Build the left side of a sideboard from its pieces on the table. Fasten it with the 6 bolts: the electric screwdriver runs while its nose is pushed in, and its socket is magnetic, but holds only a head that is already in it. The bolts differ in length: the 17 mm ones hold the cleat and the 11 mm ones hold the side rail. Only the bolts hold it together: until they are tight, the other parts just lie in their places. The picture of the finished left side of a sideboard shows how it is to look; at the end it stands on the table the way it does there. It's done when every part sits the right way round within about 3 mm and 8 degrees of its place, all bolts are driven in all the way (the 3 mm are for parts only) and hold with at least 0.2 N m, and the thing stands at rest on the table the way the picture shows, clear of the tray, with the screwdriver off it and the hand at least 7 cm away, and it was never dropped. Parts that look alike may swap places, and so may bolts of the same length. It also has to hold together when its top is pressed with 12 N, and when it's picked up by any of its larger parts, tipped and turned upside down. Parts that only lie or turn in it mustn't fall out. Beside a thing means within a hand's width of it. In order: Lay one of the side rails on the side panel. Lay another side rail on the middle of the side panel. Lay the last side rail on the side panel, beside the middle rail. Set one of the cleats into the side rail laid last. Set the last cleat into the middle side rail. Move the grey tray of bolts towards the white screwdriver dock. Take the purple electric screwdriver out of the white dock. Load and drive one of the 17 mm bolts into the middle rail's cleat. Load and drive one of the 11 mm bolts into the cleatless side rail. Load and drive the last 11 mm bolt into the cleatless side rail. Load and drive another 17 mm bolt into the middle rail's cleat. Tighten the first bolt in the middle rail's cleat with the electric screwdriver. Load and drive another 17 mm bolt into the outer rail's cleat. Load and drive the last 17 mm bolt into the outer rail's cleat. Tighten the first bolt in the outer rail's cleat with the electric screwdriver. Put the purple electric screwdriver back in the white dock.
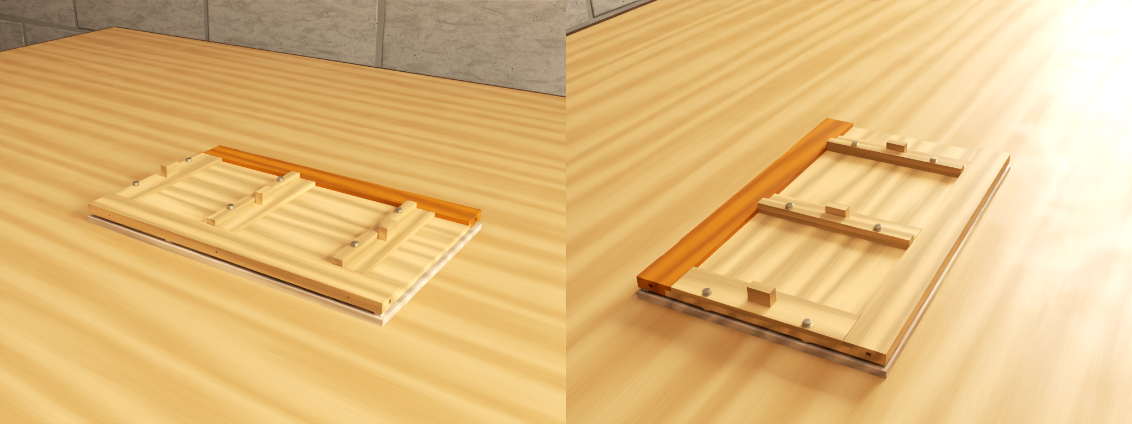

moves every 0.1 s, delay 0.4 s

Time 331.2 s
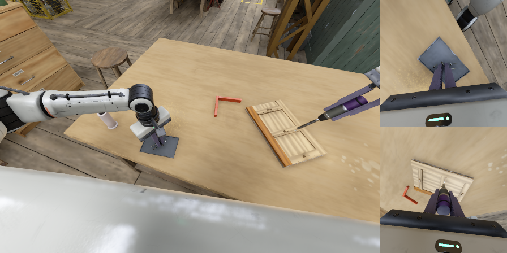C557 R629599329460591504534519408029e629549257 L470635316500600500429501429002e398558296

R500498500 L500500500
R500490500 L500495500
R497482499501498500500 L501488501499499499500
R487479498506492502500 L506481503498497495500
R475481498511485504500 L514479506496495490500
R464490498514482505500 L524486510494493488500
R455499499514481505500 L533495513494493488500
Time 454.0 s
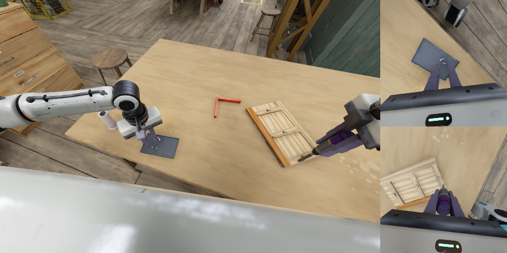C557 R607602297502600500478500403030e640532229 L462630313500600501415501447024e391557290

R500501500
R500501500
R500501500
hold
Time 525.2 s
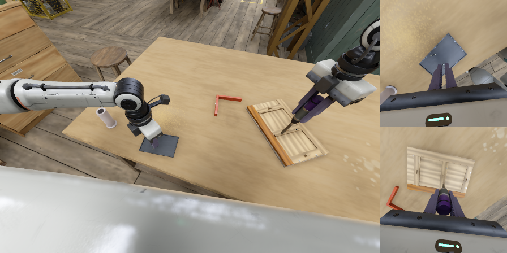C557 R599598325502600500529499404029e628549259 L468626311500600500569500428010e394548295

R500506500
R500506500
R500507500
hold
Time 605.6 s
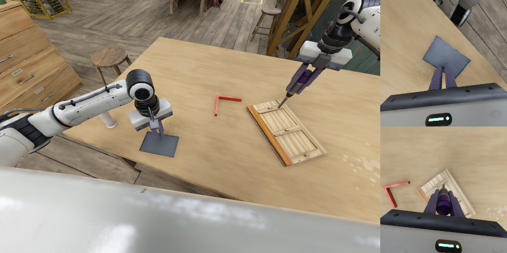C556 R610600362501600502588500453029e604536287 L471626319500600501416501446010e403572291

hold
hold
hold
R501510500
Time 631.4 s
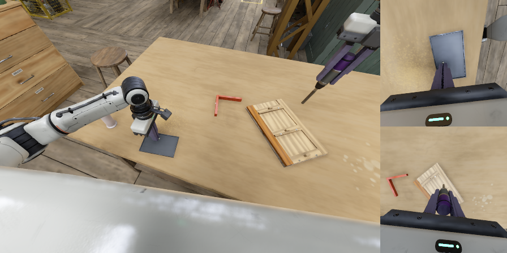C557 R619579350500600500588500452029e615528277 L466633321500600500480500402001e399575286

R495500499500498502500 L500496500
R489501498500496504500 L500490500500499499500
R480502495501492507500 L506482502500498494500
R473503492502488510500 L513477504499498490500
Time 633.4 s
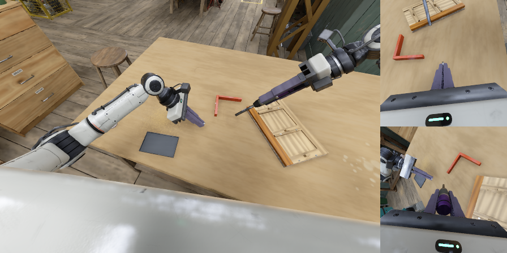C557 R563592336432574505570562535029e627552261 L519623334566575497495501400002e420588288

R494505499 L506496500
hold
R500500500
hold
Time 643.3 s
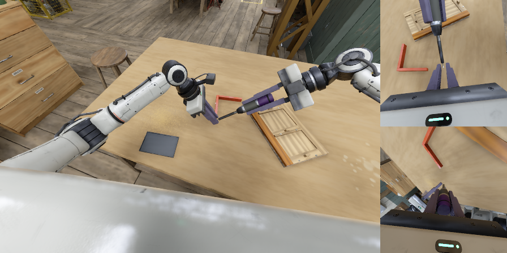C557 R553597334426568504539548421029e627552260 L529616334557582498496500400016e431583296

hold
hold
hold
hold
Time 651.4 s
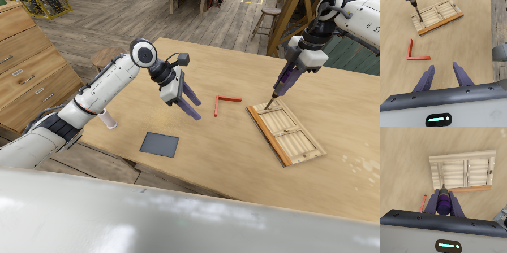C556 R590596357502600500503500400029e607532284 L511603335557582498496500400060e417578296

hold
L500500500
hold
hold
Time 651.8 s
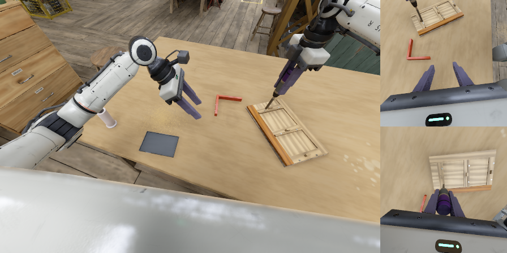C556 R590595357501600500503500400029e607533284 L511601335557582498496500400060e417577296

hold
hold
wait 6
R500500500
R500500499
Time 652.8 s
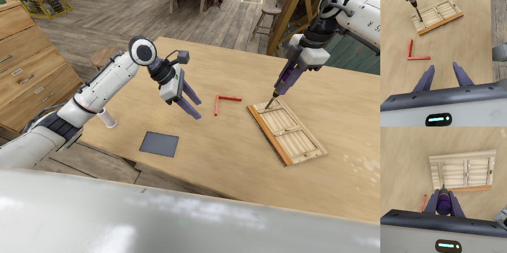C556 R590595357501600500503500400029e607533284 L511601335557582498496500400060e417577296

R499500498
R500499498
R501499498500500500500
R501499500
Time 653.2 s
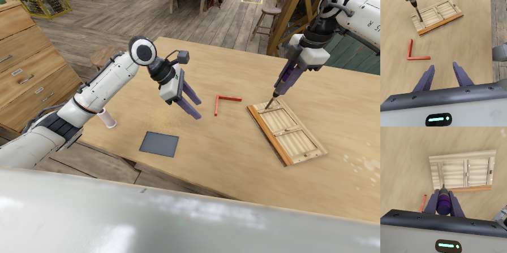C557 R590595356502600500503500400029e608533284 L511602335557582498496500400060e417577296

R501499501
R501499502
R500500502
R499500502
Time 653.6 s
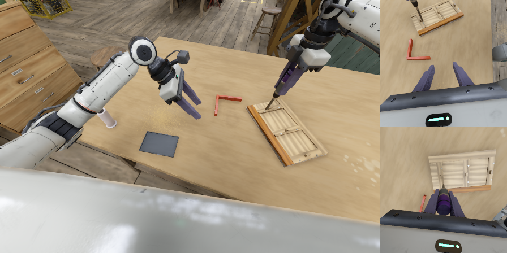C557 R590595356501600500503500400029e608533283 L511601335557582498496500400060e417577296

R499500501
R498500501
R498500500
R499500499
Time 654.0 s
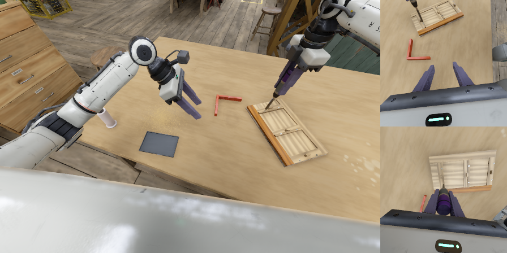C557 R590596357501600500503500400029e607533284 L511601335557582498496500400060e417577296

R499500498
R500500498
hold
R501500499
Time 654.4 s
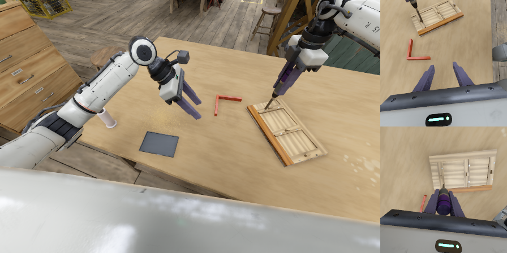C557 R590596356502600500503500400029e607533284 L511602335557582498496500400060e417577296

R501501500
R500501501
R500501501
R500501500
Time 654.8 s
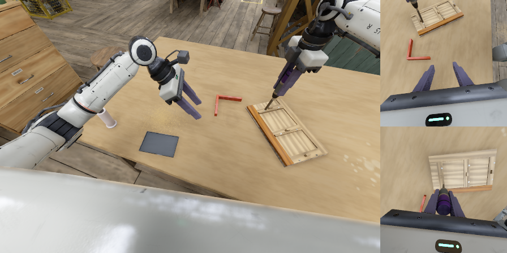C557 R590596356502600500503500400029e608534283 L511602335557582498496500400060e417577296

R500501500
hold
R500500500
hold
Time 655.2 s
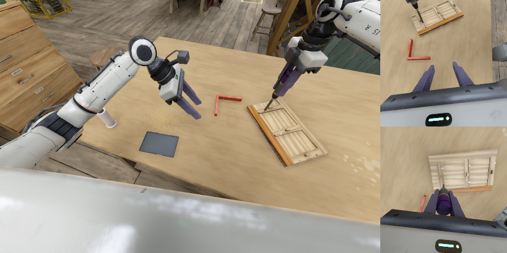C557 R590597356502600500503500400029e608534284 L511602335557582498496500400060e417577296

hold
hold
Re499507501
R500500500
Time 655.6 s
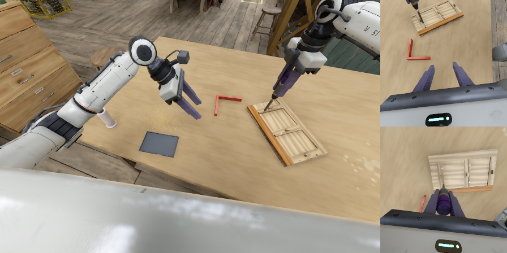C557 R590598356502600500503500400029e608534284 L511602335557582498496500400060e417577296

R500502500
R500504500
R500506500
R501507500
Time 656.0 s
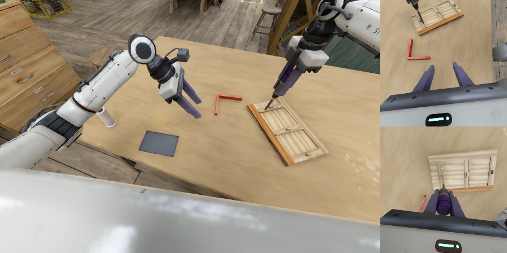C557 R590595356502600500503500400029e608533284 L511599335557582498496500400060e417576297

R501507500
R501507500
R500507500
R500508500
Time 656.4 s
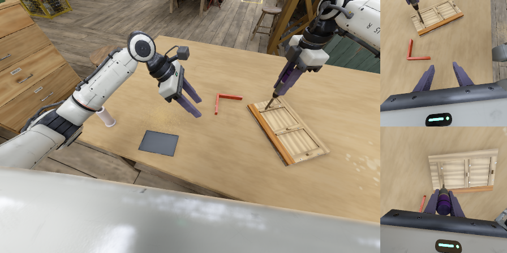C556 R590596356502600500503500400029e608534284 L511599335557582498496501400060e418576297

R501508500
R501508499
R502508500
R502509500
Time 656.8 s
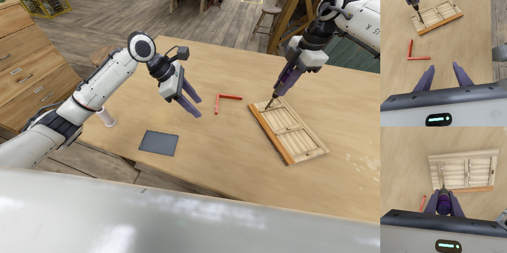C556 R590596356502600500503500400029e608534284 L511599335557582498496501400060e418576297

R502509501
R501509501
R501509502
R500509502
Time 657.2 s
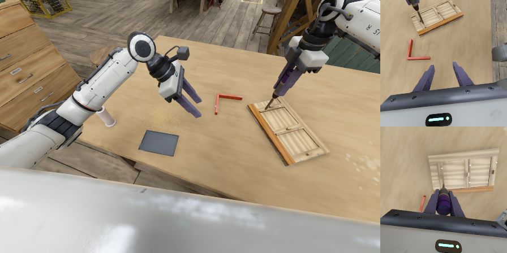C556 R590596356501600500503500400029e608534284 L511599335557582498496501400060e418576297

R500509501
hold
R500509500
hold
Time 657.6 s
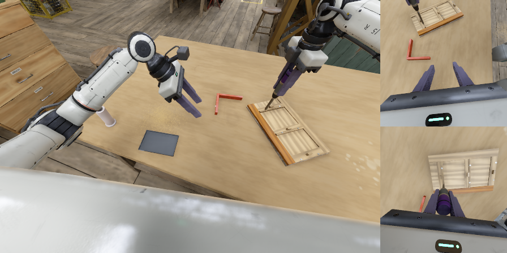C556 R590597357502600500503500400029e607534285 L511599335557582498496501400060e418576297

R500508499
R501509499
R501509500
hold
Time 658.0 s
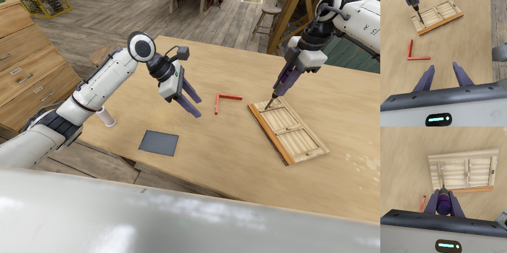C556 R590597357502600500503500400029e607534284 L511599335557582498496501400060e418576297

hold
hold
hold
R501509500
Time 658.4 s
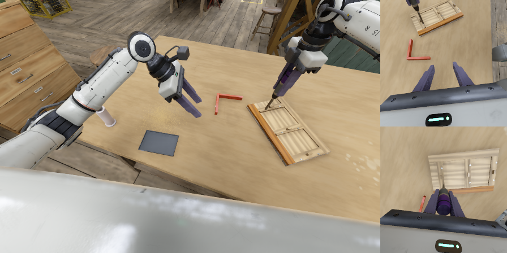C556 R590597357502600500503500400029e608535284 L511599335557582498496501400060e418576297

hold
hold
hold
R501509500
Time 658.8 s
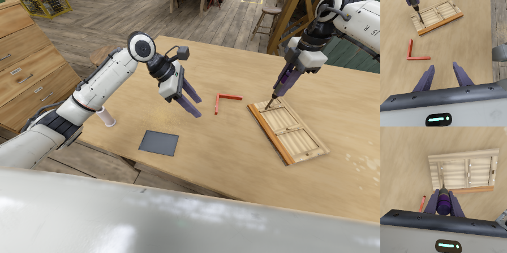C556 R590597356502600500503500400029e608535284 L511599335557582498496501400060e418576297

hold
hold
hold
R501509500
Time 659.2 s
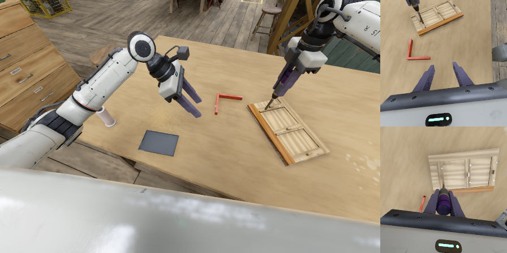C556 R590597356502600500503500400029e608535284 L511599335557582498496501400060e418576297

hold
hold
R501509500
hold
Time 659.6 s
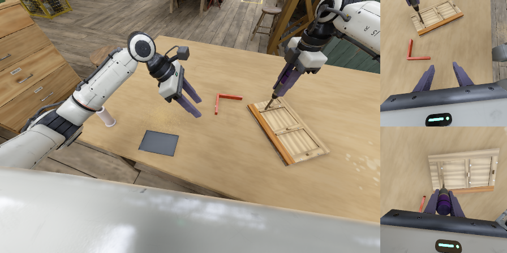C556 R590597357502600500503500400029e608535284 L511599335557582498496501400060e418576297

hold
R501509500
hold
hold
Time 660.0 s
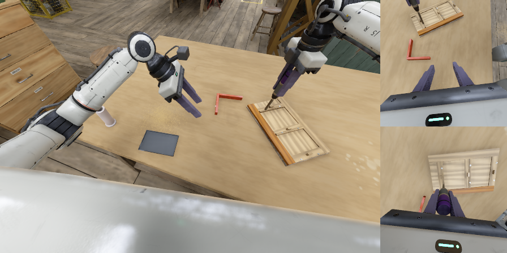C556 R590597357502600500503500400029e608535284 L511599335557582498496501400060e418576297

R501509500
hold
hold
R501509500
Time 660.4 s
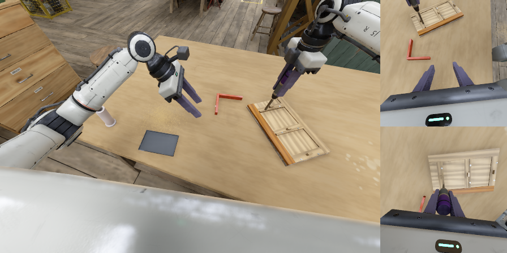C556 R590597357502600500503500400029e608535284 L511599335557582498496501400060e418576297

hold
hold
R501509500
hold
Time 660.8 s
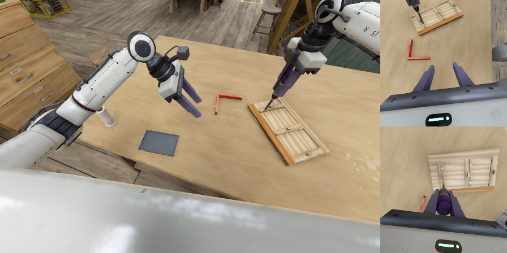C556 R590597357502600500503500400029e608535284 L511599335557582498496501400060e418576297

hold
R501509500
hold
hold
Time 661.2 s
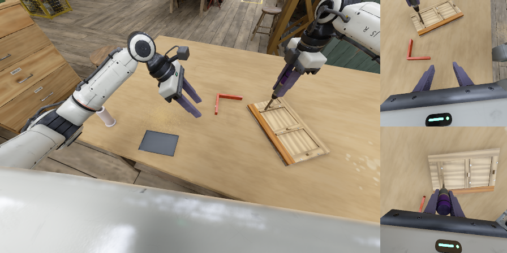C556 R590598357502600500503500400029e608535284 L511599335557582498496501400060e418576297

R501509500
hold
hold
R501509500
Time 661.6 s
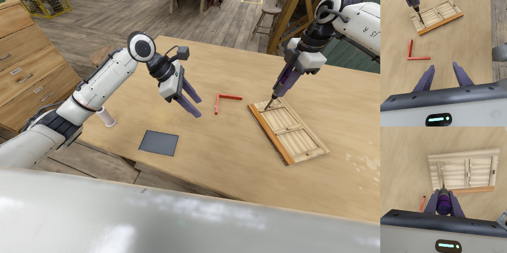C556 R590598357502600500503500400029e608535284 L511599335557582498496501400060e418576297

hold
hold
R501509500
hold
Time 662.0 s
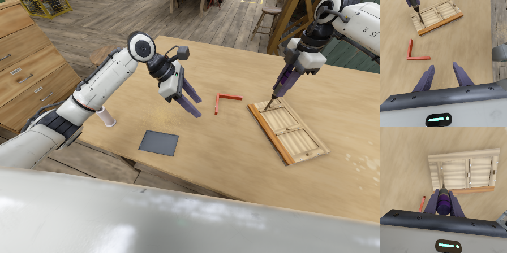C556 R590598357502600500503500400029e608535284 L511599335557582498496501400060e418576297

hold
R501509500
hold
hold
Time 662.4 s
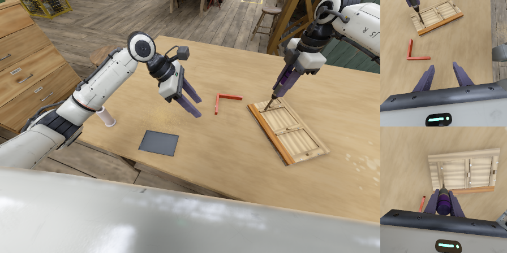C556 R590598357502600500503500400029e608535284 L511599335557582498496501400060e418576297

R501509500
hold
hold
hold
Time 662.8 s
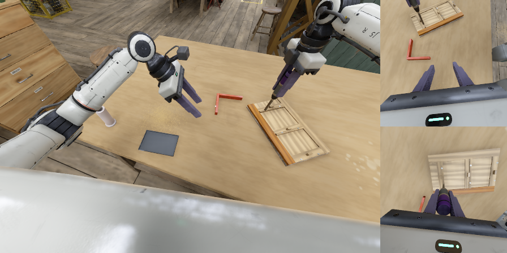C556 R590598357502600500504500400029e608535284 L511599335557582498496501400060e418576297

R501510501
hold
R501509500
hold
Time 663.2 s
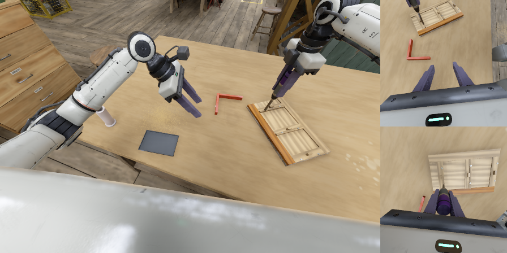C556 R590598356502600500504500400029e608535284 L511599335557582498496501400060e418576297

hold
hold
hold
hold
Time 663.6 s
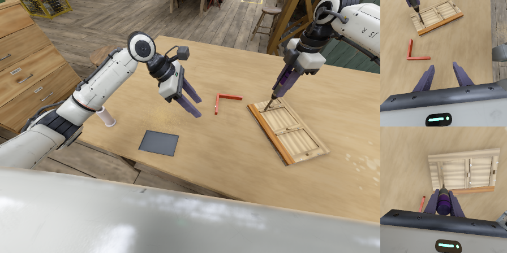C556 R590598357502600500503500400029e608535284 L511599335557582498496501400060e418576297

Re499520500
hold
R501508501
R501505501
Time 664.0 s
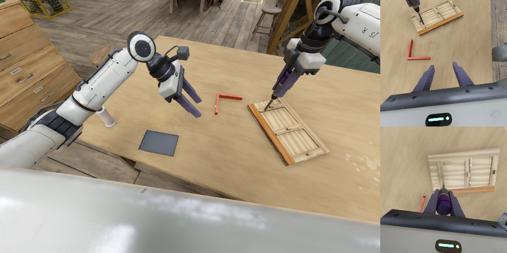C556 R590598357502600500503500400029e608535284 L511599335557582498496501400060e418576297

R501503501
R502501500501500501500
R506501500501500506500
R512502499502500512500
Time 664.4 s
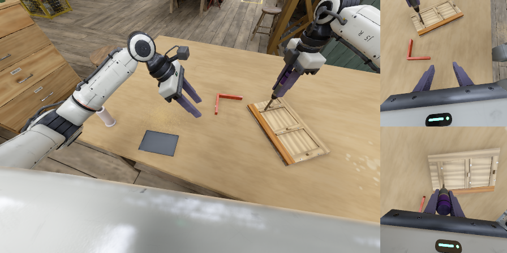C556 R590598357502600500503500400029e607539284 L511599335557582498496501400060e418576297

R516504498503500515500
R517505497503500517500
R517506497502501516500
R515507497502501515500
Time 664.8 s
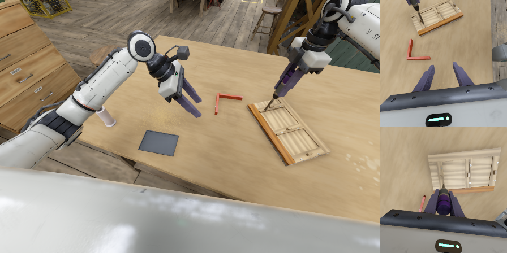C556 R593597356492600501503501400029e610539282 L511599335557582498496500400060e418576297

R511505498502500511500
R506502499501500506500
R502499500
R500496500
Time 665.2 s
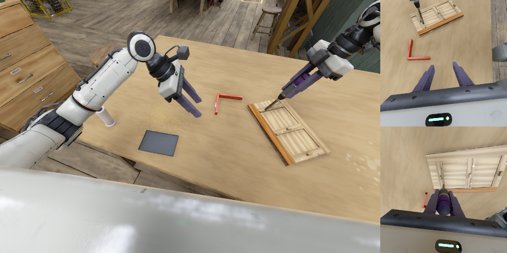C556 R600598355466594505501506400029e615543277 L511599335557582498496500400060e417576297

R500494499
R500493500
R499493500
R499493500
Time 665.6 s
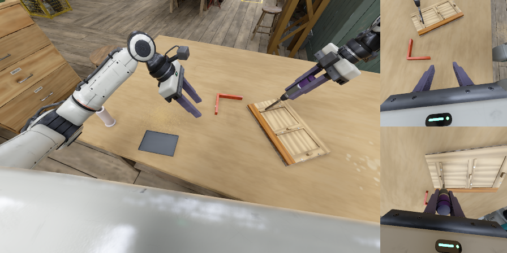C557 R601598354462592506501507400029e615543277 L511599335557582498496500400060e417576297

R501495500
hold
R500499500
hold
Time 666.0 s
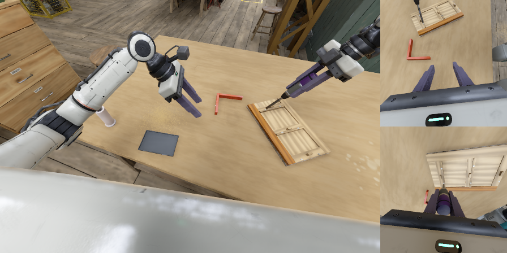C557 R601596354462592506501507400029e615542277 L511599335557582498496500400060e417576297

hold
hold
hold
hold
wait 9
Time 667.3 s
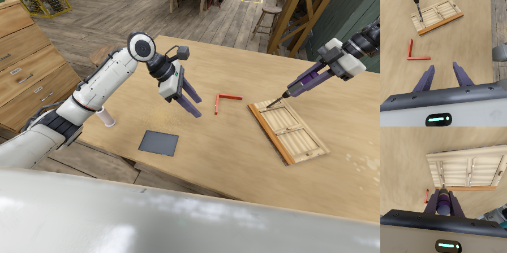C557 R601595354462592506501507400029e615542277 L511599335557582498496500400060e417576297

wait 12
R500497500
R499489501499500497500
R499483504499500493500
R505486509498500485500
R512493513497500479500
R514498514496500479500
R513501512497500482500
R509506508499500488500
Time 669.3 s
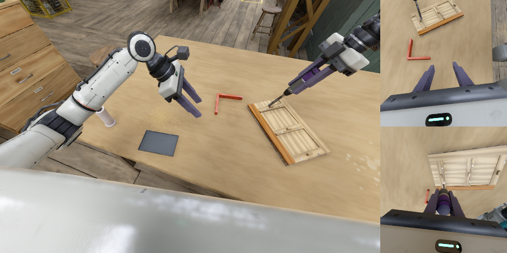C557 R602591356469595505501505400029e612537280 L511599335557582498496500400060e417576297

R505509504500500493500
R502506502
hold
hold
